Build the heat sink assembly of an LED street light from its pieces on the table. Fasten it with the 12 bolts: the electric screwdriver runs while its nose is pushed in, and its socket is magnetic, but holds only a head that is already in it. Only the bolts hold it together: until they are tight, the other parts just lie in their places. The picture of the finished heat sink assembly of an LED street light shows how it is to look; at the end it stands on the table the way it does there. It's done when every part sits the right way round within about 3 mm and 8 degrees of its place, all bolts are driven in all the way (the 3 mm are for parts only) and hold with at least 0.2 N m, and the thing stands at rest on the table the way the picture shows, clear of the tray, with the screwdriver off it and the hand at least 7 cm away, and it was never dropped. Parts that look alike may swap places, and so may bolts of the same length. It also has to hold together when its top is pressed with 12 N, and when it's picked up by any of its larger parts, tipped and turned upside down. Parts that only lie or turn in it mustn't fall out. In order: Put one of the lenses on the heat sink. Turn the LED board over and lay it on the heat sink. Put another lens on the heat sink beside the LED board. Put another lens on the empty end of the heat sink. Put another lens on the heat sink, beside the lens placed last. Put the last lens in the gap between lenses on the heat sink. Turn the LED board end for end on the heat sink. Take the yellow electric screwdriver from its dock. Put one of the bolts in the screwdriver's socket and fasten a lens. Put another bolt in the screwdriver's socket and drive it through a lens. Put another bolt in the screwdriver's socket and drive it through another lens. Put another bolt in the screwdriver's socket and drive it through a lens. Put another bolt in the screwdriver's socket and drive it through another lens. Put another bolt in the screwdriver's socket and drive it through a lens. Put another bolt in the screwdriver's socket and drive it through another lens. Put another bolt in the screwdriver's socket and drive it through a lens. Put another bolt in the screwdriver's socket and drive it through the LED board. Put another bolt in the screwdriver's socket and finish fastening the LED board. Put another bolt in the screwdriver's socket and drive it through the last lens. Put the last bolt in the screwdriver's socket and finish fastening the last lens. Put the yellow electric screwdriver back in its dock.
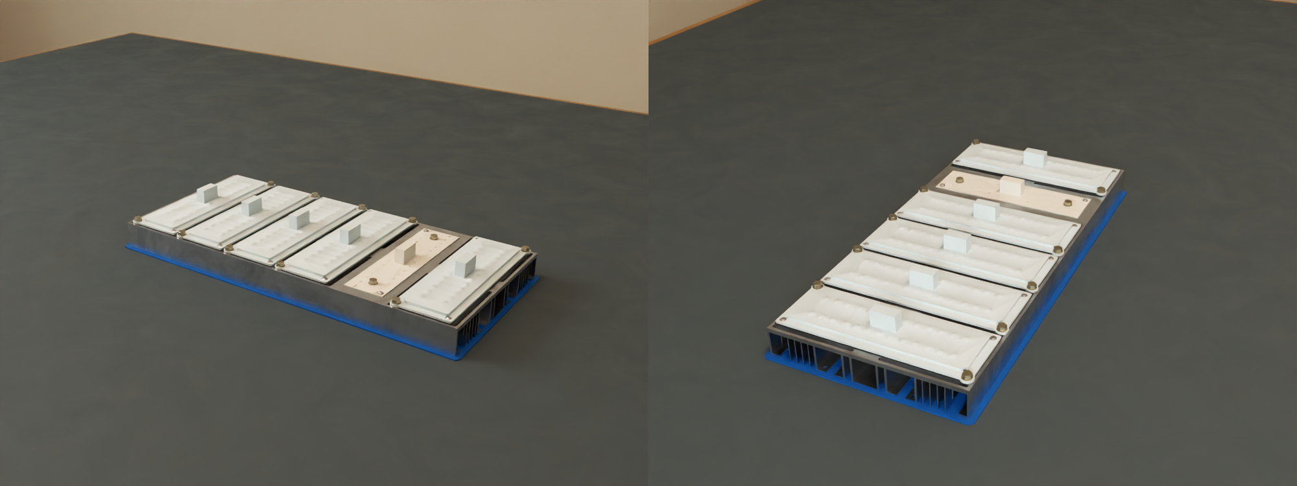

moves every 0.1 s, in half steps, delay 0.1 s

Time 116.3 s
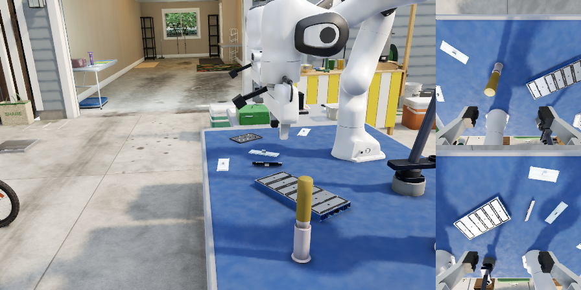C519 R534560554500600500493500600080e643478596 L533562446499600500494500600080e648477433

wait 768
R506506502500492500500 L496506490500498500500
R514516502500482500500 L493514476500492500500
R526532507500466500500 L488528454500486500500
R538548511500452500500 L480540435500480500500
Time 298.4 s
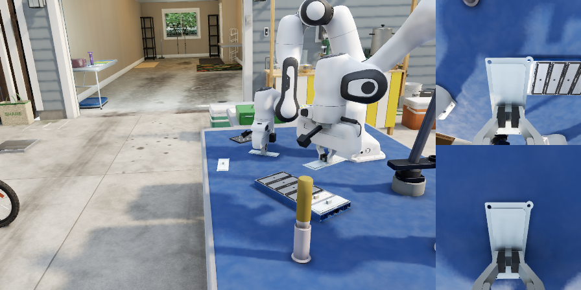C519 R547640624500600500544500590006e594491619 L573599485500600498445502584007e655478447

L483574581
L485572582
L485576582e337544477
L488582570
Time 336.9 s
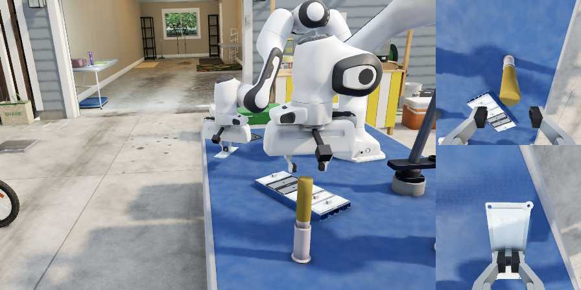C519 R505623582499600499412500548006e587496616 L548582433500600500400500494056e655477440

R553502404500550500500
R561502408500550500500
R567500410500542500500
R573500420500524498500
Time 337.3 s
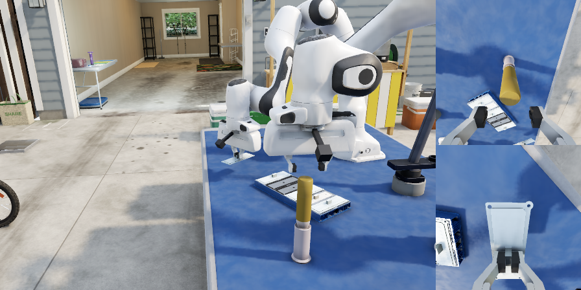C519 R518623559499600500439500579006e592492603 L548582433500600500400500494056e655477440

R580500427
R586500435
R590500439
R592504443
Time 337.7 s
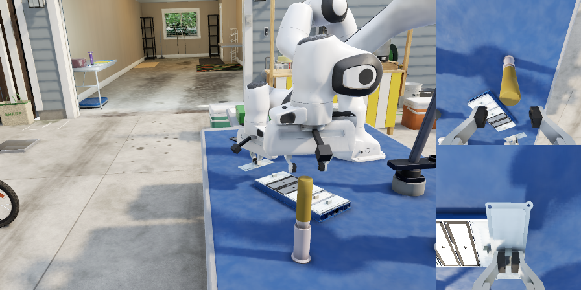C519 R536623544500600500445500583006e598489597 L548582433500600500400500494056e655477440

R590514445
R569530458
R543542475
R520540491
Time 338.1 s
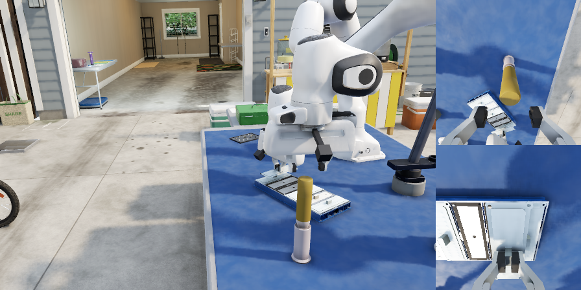C519 R552627534500600500444500583006e599490592 L548582433500600500400500494056e655477440

R506528498
R500512500
hold
hold
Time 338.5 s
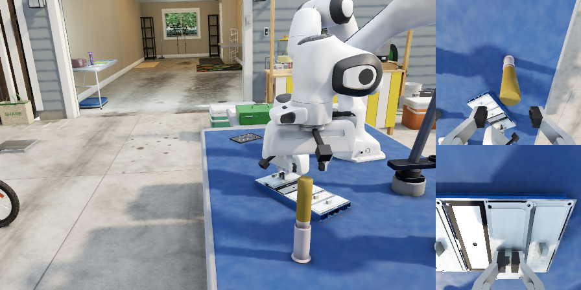C519 R554632533500600500444500583006e596492590 L548582433500600500400500494056e655477440

R500500500500502500500
hold
hold
hold
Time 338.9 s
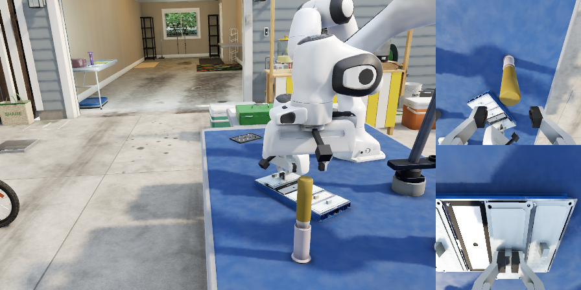C519 R554632533500600500445500583006e596492590 L548582433500600500400500494056e655477440

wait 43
R500504500500500502500
R500510500
R502512500
R500510502
R500506500
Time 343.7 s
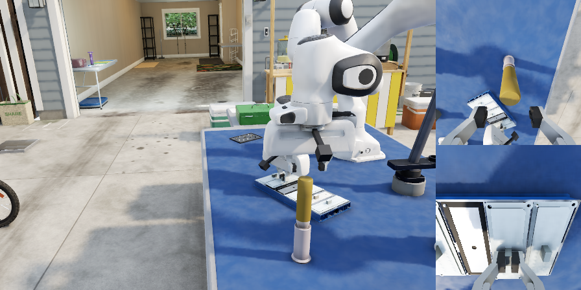C519 R554634533499600500445500583006e595493589 L548582433500600500400500494056e655477440

R500506500
hold
hold
R500502500
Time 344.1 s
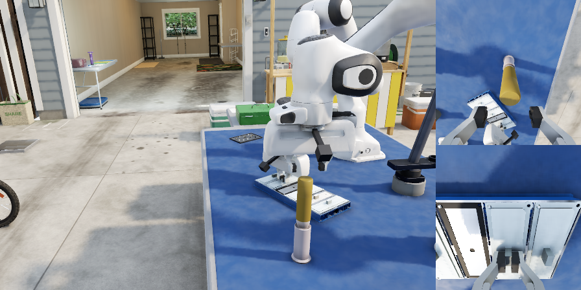C519 R554635533499600500445500583006e595494589 L548582433500600500400500494056e655477440

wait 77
R500502500500500500515
hold
hold
hold
hold
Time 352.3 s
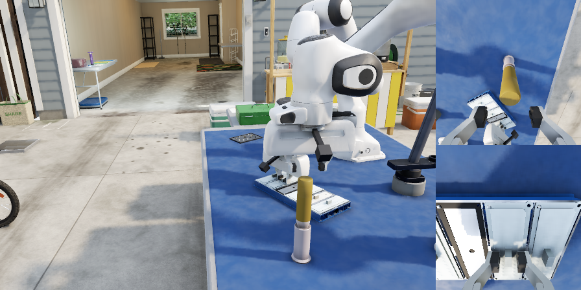C519 R554635533499600500445500583021e595494588 L548582433500600500400500494056e655477440

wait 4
R500488500
R500472502
R496454506
R489446516
R475448539
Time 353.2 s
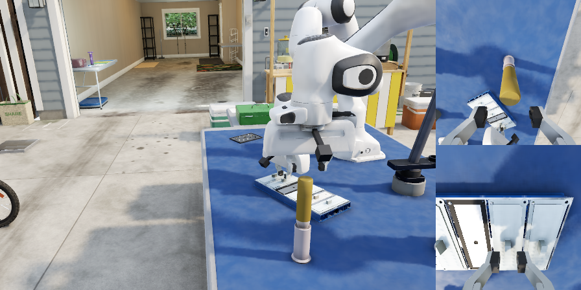C519 R554630533499600500445500583021e598491591 L548582433500600500400500494056e655477440

R460458569
R453468590
R451470596
R451470594
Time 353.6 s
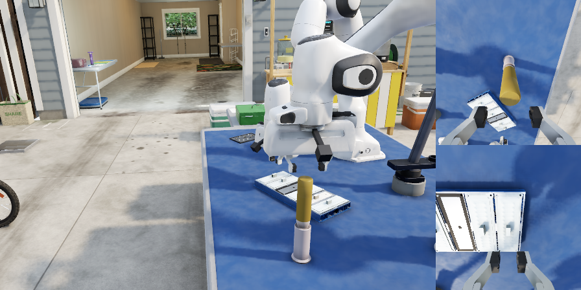C519 R546620546499600499445500583021e606485598 L548582433500600500400500494056e655477440

R449470592
R449472592
R449472596
R453472598
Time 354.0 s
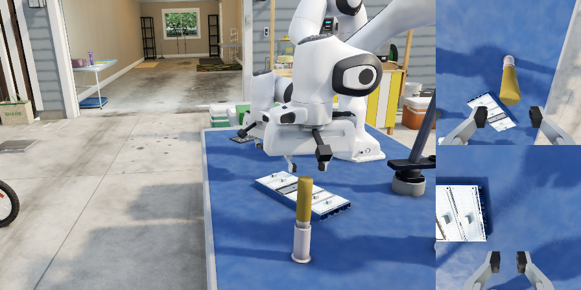C519 R536614566499600499445501583021e610482604 L548582433500600500400500494056e655477440

R457470601
R465474601
R469478605
R476484607
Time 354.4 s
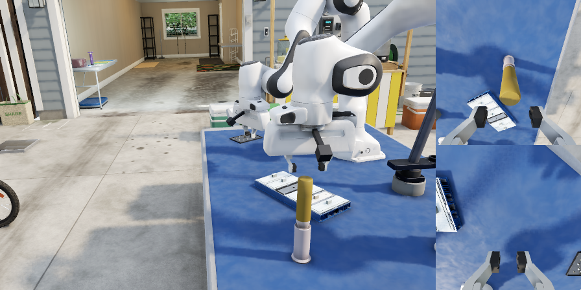C519 R527608588499600499445501583021e614481608 L548582433500600500400500494056e655477440

R484484608
R492486608
R500488610
R510492610
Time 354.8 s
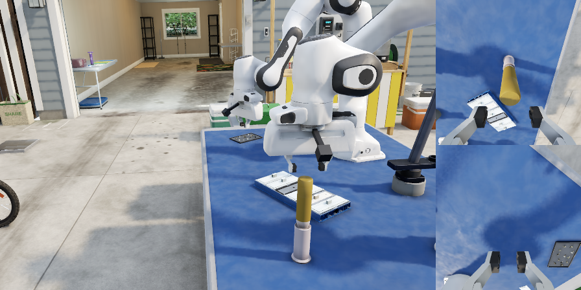C519 R524605611499600499444500583021e615480612 L548582433500600500400500494056e655477440

R518494607
R525496605
R531498605
R537500603
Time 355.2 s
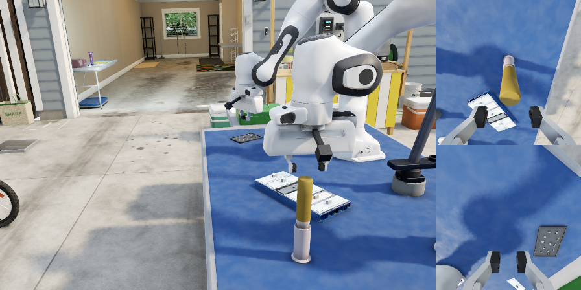C519 R527603634499600499445501583021e618479616 L548582433500600500400500494056e655477440

R545504602
R555506598
R563510592
R571514584502494500500
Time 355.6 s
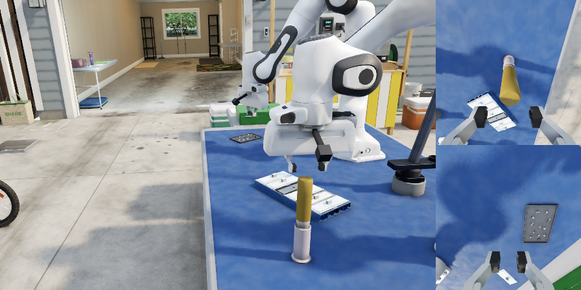C519 R537604656499600499445501583021e621479620 L548582433500600500400500494056e655477440

R577518581502484500500
R582518575500480500500
R584520567500478498500
R588524559502478498500
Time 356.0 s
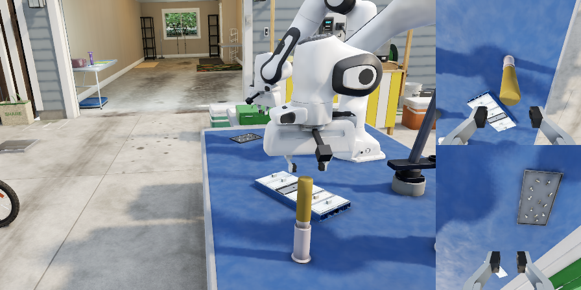C519 R553607673499600499437500577021e625479622 L548582433500600500400500494056e655477440

R592526553502480500500
R596528549502480500500
R600530547502480498500
R601532543500478498500
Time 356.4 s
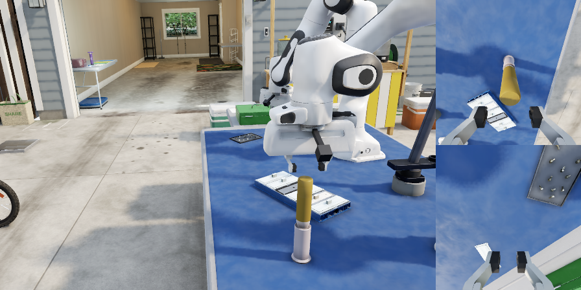C519 R573612685499600499425499566021e628478625 L548582433500600500400500494056e655477440

R597530543500478500500
R595532545500480498500
R597534545502482498500
R589542541502482498500
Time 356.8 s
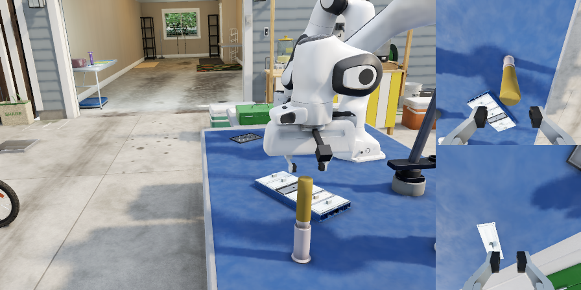C519 R594619694499600499415500552021e629479630 L548582433500600500400500494056e655477440

R575550535500482498500
R549552524500488498500
R526542513
R508526504
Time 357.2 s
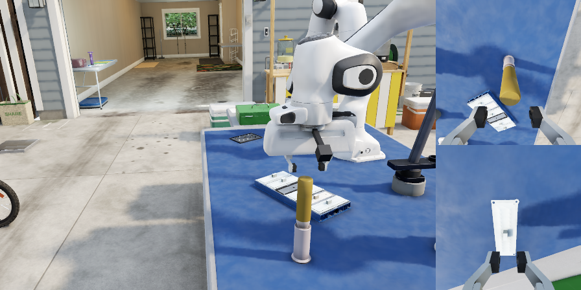C519 R610628701499600499409500541021e624484641 L548582433500600500400500494056e655477440

hold
R498502500
hold
hold
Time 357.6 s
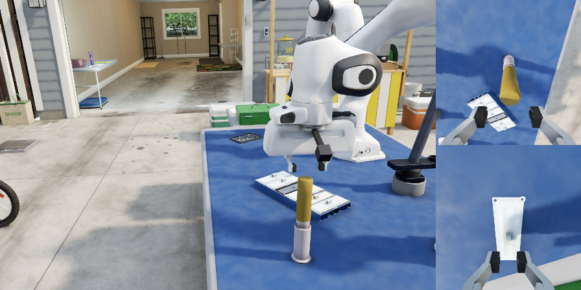C519 R611632701500600499409500541021e622485644 L548582433500600500400500494056e655477440

hold
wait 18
R500502500
R500512500
R500526500
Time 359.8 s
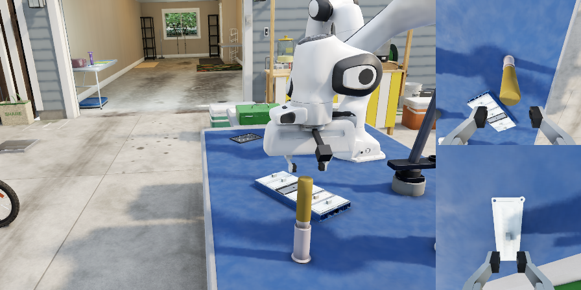C519 R611632701500600500409500541021e622486645 L548582433500600500400500494056e655477440

R500534500
R500534500
R500528500
R500520500
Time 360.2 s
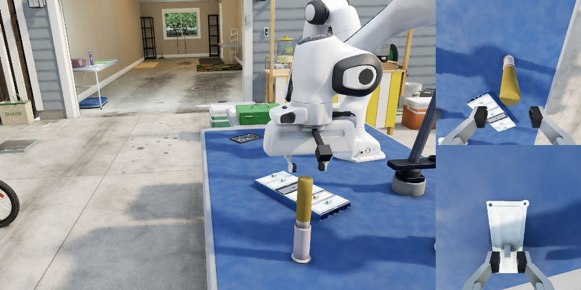C519 R611639701500600499409500541021e620489651 L548582433500600500400500494056e655477440

R500508502
hold
R500500500
R500500500500500500485
hold
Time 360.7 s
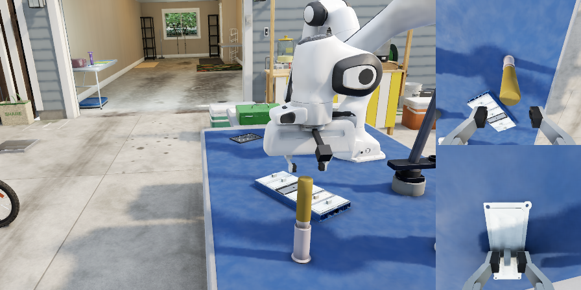C519 R611641701500600500409500541021e619491654 L548582433500600500400500494056e655477440

R500500500
hold
hold
hold
R500500500500500500497
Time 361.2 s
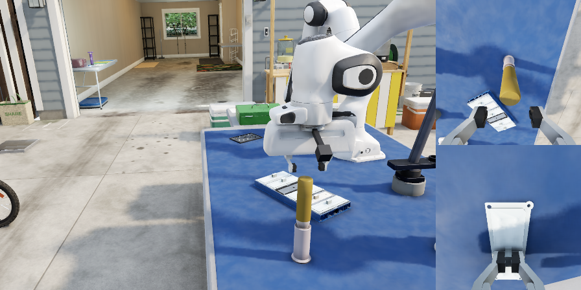C519 R611641702500600500409500541007e619491654 L548582433500600500400500494056e655477440

hold
hold
hold
hold
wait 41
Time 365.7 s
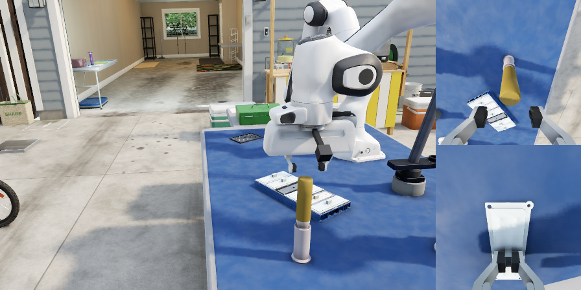C519 R611641702500600500409500541006e619491654 L548582433500600500400500494056e655477440

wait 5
R500488500
R502474500
R502450500
R500430498
R474428487
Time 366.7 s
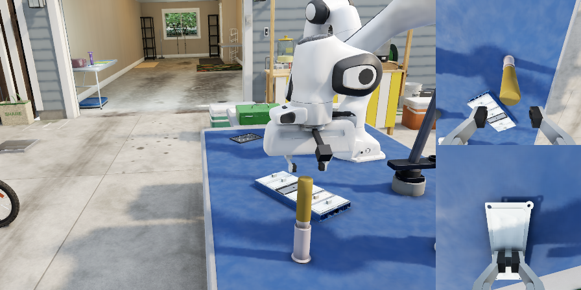C519 R612635701500600500409500541006e621488648 L548582433500600500400500494056e655477440

R443444470
R417468457
R405486455
R402498453
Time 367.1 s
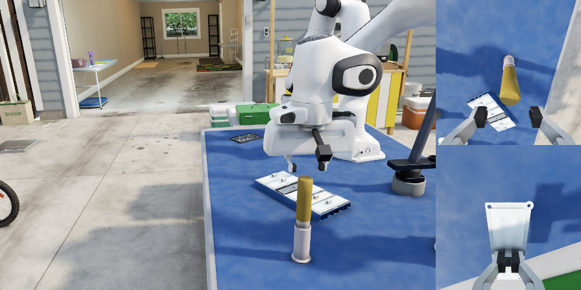C519 R598623695500600500409500542006e625481633 L548582433500600500400500494056e655477440

R398498453
R400498453
R401500455
R404500453
